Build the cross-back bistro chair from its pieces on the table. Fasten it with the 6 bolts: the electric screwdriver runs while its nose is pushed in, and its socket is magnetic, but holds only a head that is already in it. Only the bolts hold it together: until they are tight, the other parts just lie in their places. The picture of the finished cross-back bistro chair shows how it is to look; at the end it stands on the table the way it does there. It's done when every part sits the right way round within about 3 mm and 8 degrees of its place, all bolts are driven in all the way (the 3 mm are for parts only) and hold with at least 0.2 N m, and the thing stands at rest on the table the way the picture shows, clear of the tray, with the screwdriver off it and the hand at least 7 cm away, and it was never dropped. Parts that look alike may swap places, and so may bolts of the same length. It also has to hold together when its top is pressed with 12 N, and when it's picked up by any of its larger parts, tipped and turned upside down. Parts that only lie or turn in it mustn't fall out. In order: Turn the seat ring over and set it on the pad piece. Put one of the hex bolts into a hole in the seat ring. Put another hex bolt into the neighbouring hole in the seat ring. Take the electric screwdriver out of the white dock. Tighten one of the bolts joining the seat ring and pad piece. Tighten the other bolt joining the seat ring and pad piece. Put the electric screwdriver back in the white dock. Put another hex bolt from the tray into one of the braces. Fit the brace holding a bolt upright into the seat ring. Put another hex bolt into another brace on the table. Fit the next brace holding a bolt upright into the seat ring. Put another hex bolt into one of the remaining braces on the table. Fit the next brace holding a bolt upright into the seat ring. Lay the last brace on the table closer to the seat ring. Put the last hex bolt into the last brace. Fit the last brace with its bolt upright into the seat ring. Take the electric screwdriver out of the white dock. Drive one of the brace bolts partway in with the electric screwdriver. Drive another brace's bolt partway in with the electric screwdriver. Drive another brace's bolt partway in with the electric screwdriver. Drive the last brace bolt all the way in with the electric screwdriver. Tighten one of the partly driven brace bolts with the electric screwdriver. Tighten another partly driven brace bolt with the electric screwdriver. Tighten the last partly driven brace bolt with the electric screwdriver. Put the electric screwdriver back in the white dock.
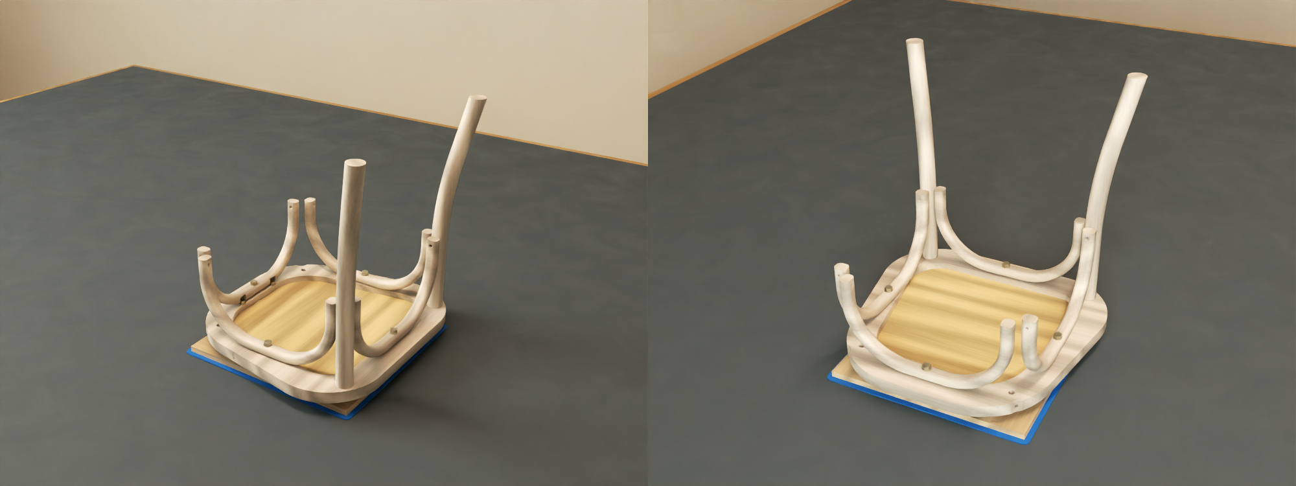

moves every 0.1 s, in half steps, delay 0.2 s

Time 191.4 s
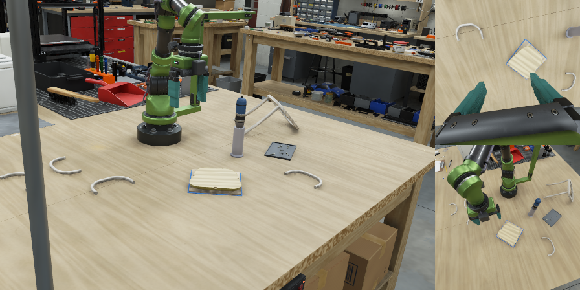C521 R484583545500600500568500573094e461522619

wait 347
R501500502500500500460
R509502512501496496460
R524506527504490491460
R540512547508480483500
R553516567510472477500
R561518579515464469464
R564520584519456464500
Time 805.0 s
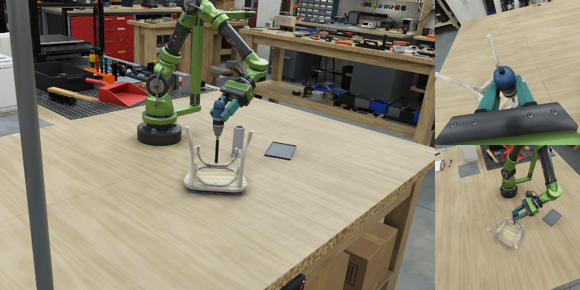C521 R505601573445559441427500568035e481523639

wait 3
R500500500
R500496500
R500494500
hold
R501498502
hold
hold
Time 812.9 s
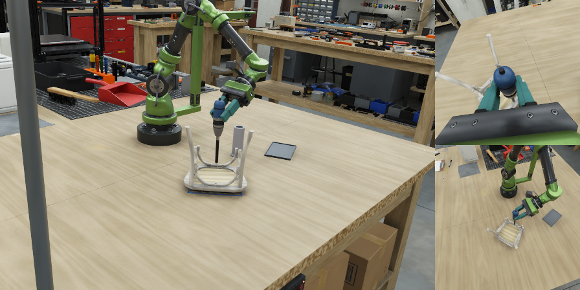C521 R505601573445559441427500568035e481523639

hold
hold
R500506500
hold
hold
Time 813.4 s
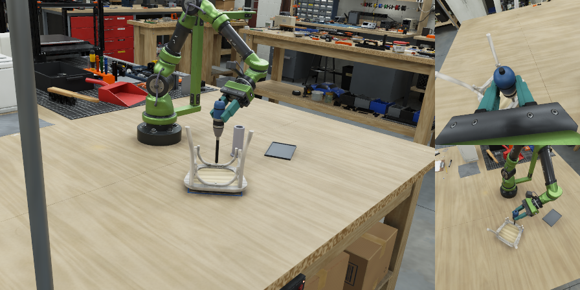C521 R505601573445559441427500568035e482523639

hold
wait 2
R498504499
hold
R500504500
R500504500
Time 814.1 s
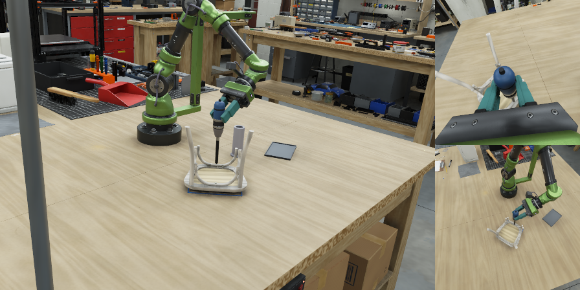C521 R505602573445559441427500568035e482523639

hold
hold
hold
hold
R500504500
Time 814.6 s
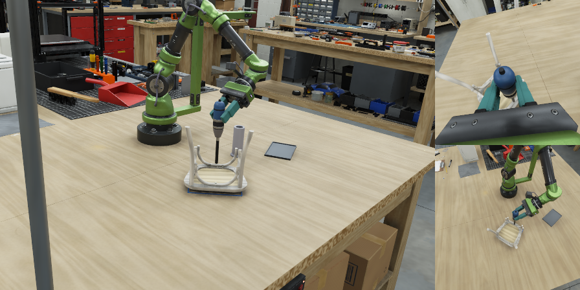C521 R505602573445559441427500568035e482523639

hold
hold
hold
R500506500
hold
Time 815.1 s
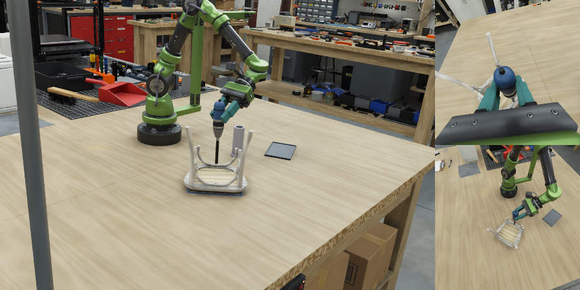C521 R505602573445559441427500568035e482523639

hold
hold
hold
hold
hold
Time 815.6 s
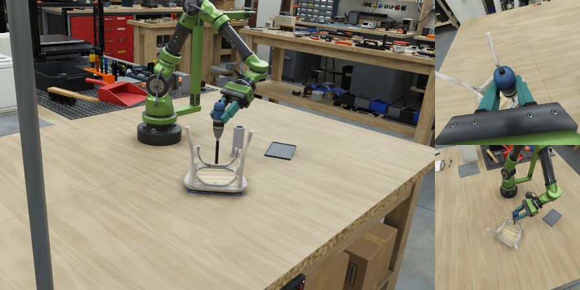C521 R505602573445559441427500568035e482523639

hold
hold
hold
R499506498
hold
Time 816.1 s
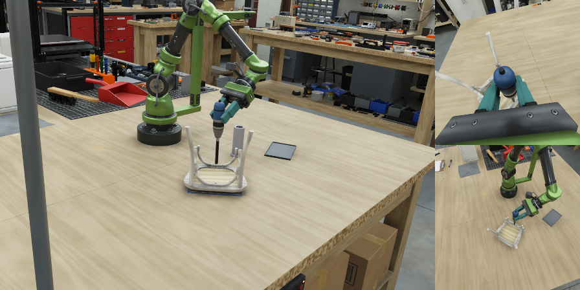C521 R505602573445559441427500568035e482523639

R500504500
hold
hold
hold
hold
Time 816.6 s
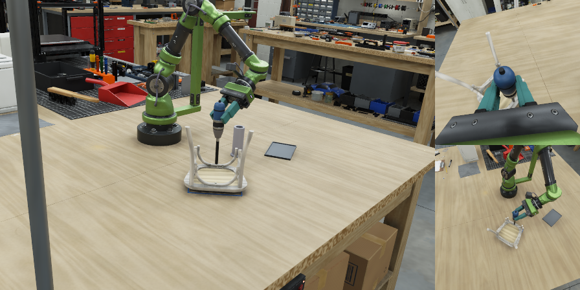C521 R505602573445559441427500568035e482523639

hold
R499504498
R498506499
hold
hold
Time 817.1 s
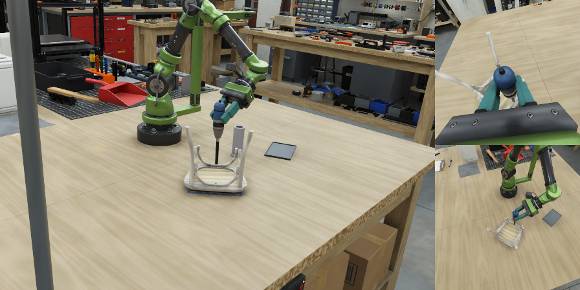C521 R505602573445559441427500568035e482523639

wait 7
R500504500500498500500e493498488
R500500500500490500500
R500496500500486500500
R500492500
R501488498
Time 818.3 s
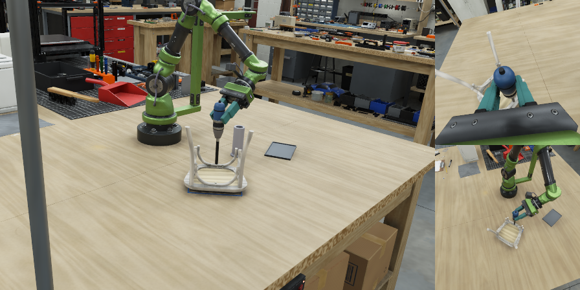C521 R505602573447559439425500566035e480523638

R500478500
R501472502
R502468499
R502466499
R500466500
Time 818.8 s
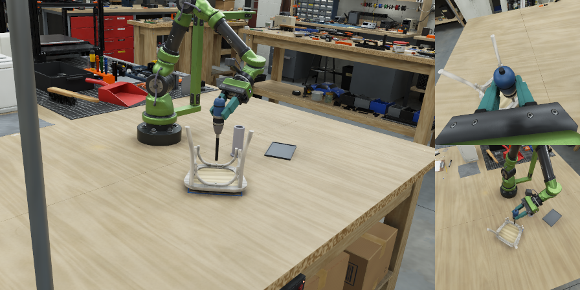C521 R505598573449560438422500563035e477521639

R498472501
R500480500
R501490502
R500496500
R500498500
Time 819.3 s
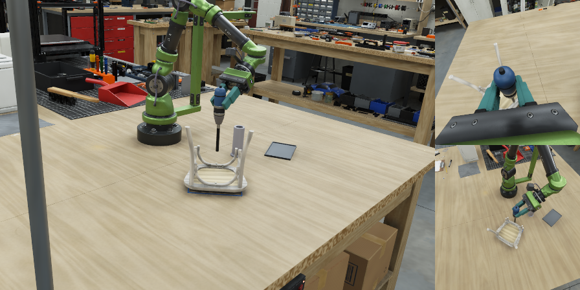C521 R505591573449560438422500563035e473520640

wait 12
R504496507
R509490518500498500500
R516484537
R523480556500496500500
R531478568500496500500
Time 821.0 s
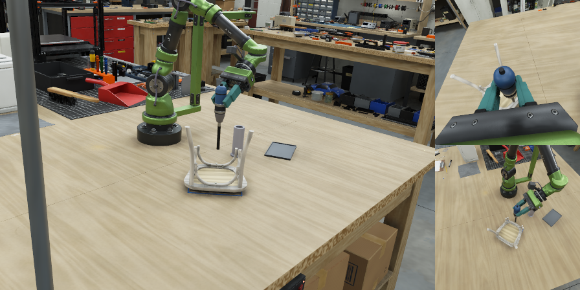C521 R506589575450560437422500563035e473520641

R539478576500496500500
R545476581500494500500
R543476582500492500500
R540476580500494500500
R537474575500494500500
